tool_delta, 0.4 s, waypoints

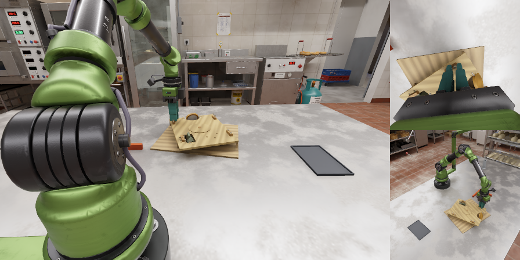R -86 256 670, 0 100 0, 18 0 98, 11. Camera 314, -1 43 90, 100 1 0

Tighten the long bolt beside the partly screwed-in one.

R500503499501500459500
